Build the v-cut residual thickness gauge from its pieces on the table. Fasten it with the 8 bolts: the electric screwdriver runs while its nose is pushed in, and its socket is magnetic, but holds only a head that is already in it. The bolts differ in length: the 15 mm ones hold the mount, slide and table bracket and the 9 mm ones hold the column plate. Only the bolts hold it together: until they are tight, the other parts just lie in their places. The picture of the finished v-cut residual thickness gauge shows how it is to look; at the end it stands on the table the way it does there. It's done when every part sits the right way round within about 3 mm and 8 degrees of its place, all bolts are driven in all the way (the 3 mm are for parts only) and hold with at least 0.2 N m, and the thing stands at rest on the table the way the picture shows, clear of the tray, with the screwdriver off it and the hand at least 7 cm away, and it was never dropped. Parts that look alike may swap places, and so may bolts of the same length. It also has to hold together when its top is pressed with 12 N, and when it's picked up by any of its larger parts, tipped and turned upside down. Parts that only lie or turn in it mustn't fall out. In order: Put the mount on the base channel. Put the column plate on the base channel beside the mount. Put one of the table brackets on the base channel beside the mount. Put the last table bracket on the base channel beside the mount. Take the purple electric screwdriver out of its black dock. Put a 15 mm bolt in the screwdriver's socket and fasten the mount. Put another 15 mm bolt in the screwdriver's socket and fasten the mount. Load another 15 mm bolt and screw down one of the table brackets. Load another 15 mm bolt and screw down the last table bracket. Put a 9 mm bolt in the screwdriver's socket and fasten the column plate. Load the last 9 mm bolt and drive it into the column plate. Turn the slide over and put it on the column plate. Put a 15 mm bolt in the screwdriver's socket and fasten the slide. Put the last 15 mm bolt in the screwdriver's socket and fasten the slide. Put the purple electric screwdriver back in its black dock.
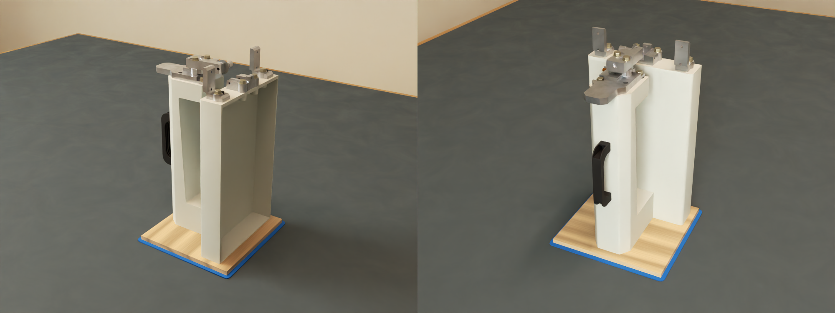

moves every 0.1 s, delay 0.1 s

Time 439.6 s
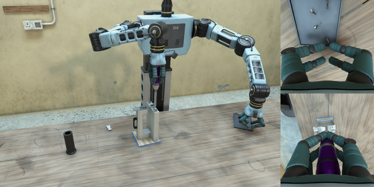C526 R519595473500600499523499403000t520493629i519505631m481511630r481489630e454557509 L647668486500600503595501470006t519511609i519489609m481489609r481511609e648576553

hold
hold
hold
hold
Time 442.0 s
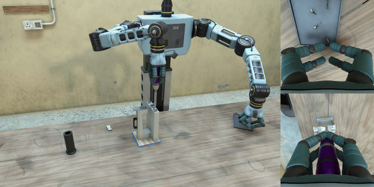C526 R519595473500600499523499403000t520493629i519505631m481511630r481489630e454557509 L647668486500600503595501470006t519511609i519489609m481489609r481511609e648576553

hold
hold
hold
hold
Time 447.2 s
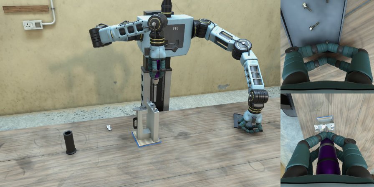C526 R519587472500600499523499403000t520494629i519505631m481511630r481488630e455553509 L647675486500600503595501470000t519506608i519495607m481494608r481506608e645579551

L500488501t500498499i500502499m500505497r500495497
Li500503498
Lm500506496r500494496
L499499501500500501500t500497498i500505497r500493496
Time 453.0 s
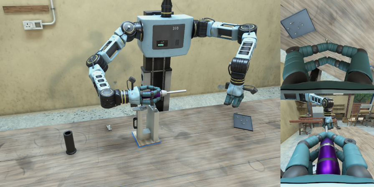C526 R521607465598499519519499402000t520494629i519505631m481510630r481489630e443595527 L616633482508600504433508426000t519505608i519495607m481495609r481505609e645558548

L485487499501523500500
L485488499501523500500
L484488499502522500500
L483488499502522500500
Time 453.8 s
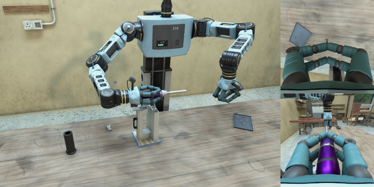C526 R522607465598499519519500402000t520494629i519505631m481510630r481489630e443595527 L604624480510599503404511476000t519505608i519495608m481495609r481505609e639555543

L482487498502523500500
L482488499502523500500
L483489499502522500500
L484490499502522500500
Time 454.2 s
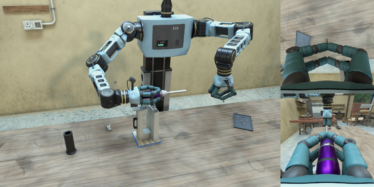C526 R522607465598499519519500402000t520494629i519505631m481510630r481489630e443595527 L598620479511599503401511500000t519505608i519495608m481495609r481505609e636554541

L484489499502523500500
L484489499502523500500
L484488499503523500500
L483489499503523500500
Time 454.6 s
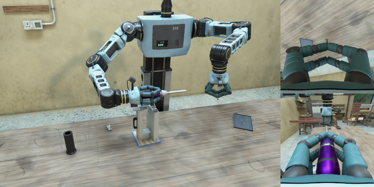C526 R522607465598499519519500402000t520494629i519505631m481510630r481489630e443595527 L593617479512599502404511527000t519505608i519495608m481495609r481505609e632553538

L483489499503523500500
L482489499502523500500
L482489499502522500500
L483490499502522500500
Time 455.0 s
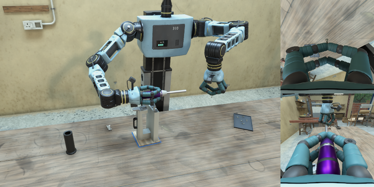C526 R521607465598499519519500402000t520494629i519505631m481510630r481489630e443595527 L586613477513599502417510555000t519505608i519495608m481495609r481505609e627551536

L483490499503522500500
L483491499503523500500
L482491499503523500500
L482491499502523500500
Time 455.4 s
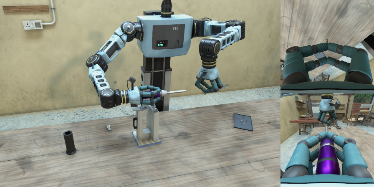C526 R521607465598499519519500402000t520494629i519505631m481510630r481489630e443595527 L580610476514599502435507576000t519505608i519495608m481495609r481505609e621550533

L482491499502523500500
L482491499502522500500
L482493499503523500500
L482494499503522500500
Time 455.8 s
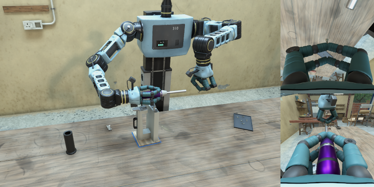C526 R521607465598499519519500402000t520494629i519505631m481510630r481489630e443595527 L574607475515599501455505589000t519505608i519495608m481495609r481505609e617550532

L482496499503522500500
L484497500502520500500
L487499501502516500500
L491499501501512500500
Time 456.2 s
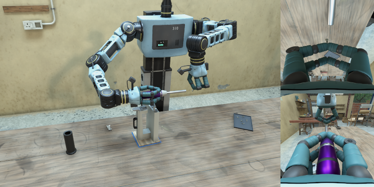C526 R521607465598499519519500402000t520494629i519505631m481510630r481489630e443595527 L568606474515599501479502598000t519505608i519495608m481495609r481505609e611550531

L495500502501507500500
hold
hold
hold
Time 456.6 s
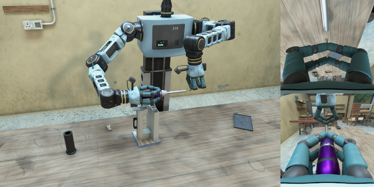C526 R521607465598499519519500402000t520494629i519505631m481510630r481489630e443595527 L566606474515599501488501599000t519505608i519495608m481495609r481505609e608550530

hold
L501499501
hold
hold
hold
hold
hold
hold
hold
hold
hold
hold
hold
hold
hold
hold
hold
hold
hold
hold
hold
hold
Li499510493
Li499510493
Li499510493
Li499510493
Lt500492493
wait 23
Li499510493
Li499510493
Li499510493
hold
Li499510493
Li499510493
Li499510493
Li499510493
Li499510493
Li499510493
Li499510493
Li499510493
Li499510493
Li499510493
Li499510493
Li499510493
Li499510493
Li499510493
Li499510493
Li499510493
Li499510493
Li499510493
Li499510493
Li499510493
Li499510493
Li499510493
Li499510493
Li499510493
Li499510493
Li499510493
Li499510493
Li499510493
Li499510493
Li499510493
Li499510493
Li499510493
Li499510493
Li499510493
Li499510493
Li499510493
Li499510493
Li499510493
Li499510493
Li499510493
Li499510493
Li499510493
Li499510493
Li499510493
Li499510493
Li499510493
Li499510493
Li499510493
Li499510493
Li499510493
Li499510493
Li499510493
Li499510493
Li499510493
Li499510493
Li499510493
Li499510493
Li499510493
Li499510493
Li499510493
Li499510493
Li499510493
Li499510493
Li499510493
Li499510493
Li499510493
Li499510493
Li499510493
Li499510493
Li499510493
Li499510493
Li499510493
Li499510493
Li499510493
Li499510493
Li499510493
Li499510493
Li499510493
Li499510493
Li499510493
Li499510493
Li499510493
Li499510493
Li499510493
Li499510493
R499498501 L503499503i499510493
R496496500e504504499 L508499504i499510493
R491493499 L516501505500501501500i499510493
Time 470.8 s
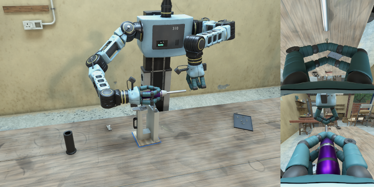C526 R521607465598499519519500402000t520494629i519505631m481510630r481489630e443595527 L566606474515599501488501599000t519505608i519496608m481495609r481505609e608550530

R483491498e503504501 L528506507i499510493
R475490496 L540511510i499510493
R466491494e502500498 L550517512500500501500i499510493
R462493493 L555520514500500502500i499510493
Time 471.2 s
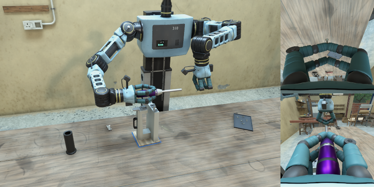C526 R513604463598499519519499402000t520494629i519505631m481510630r481489630e443595528 L578609477514599501489501599000t519505608i519495608m481495609r481505609e621551533

R463496493 L557524515i499510493
R469498495 L557526516500500502500i499510493e543508522
R478500497 L557529515i499510493
R486501499 L556530514500500502500i499510493
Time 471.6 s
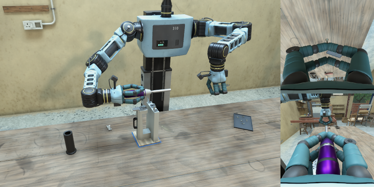C526 R502603461598499519519499402000t520494629i519505631m481510630r481489630e443594527 L595617481512599500489501599000t519505608i519495608m481495609r481505609e634553539

L556531514i499510492
L555532513i499510492
R500498502 L555532513500500501500i499510492
L553533513i499510492
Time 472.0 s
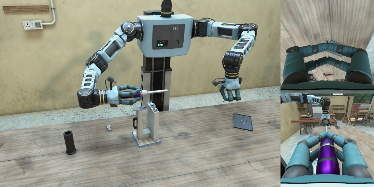C526 R500604460598499519519499402000t520494629i519505631m481510630r481489630e444593526 L614628485511599500489501599000t519505608i519495608m481495609r481505609e645557548

L552535514499500502500i499510492
L550538513i499510492
L549539512499500502500i499510492
L548540511i499510492
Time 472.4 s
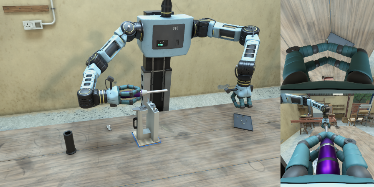C526 R499604460598499519519499402000t520494629i519505631m481510630r481489630e443593526 L632641489508600500489501599000t519505608i519495608m481495609r481505609e653562556

L546543510i499510492
L542545508499500501500i499510492
L536547507i499510492
L530545506499501501500i499510492
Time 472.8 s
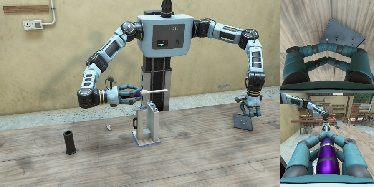C526 R500604460598499519519499402000t520494629i519505631m481510630r481489630e443593526 L649658493506600500489501599000t519505608i519495608m481495609r481505609e655570561

L521540505499501501500i499510492
L514531504i499510492
L507521502i499510492
L503513501i499510492
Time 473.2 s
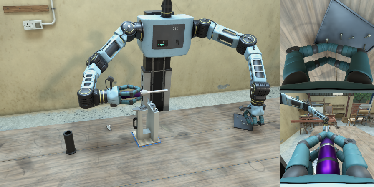C526 R500604460598499519519499402000t520494629i519505631m481510630r481489630e443593526 L655670494505600500490501599000t519505608i519495608m481495609r481505609e653576560

L500508500i499510492
L500505501i499510492
L500504501i498510492
Li498510492
